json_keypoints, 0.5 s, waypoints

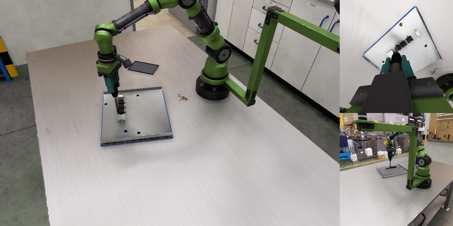R 477 -24 157, 0 0 -100, -71 -70 0, 30. Camera 634 802 752, -33 -66 -67, -90 44 0
{"arm": {"points": [477.0, -23.9, 277.3, 494.2, -6.4, 157.3, 459.0, -41.3, 157.4]}}

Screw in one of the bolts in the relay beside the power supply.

{"arm": {"points": [458.3, -19.1, 296.5, 465.2, -12.1, 176.5, 451.0, -26.2, 176.5]}}
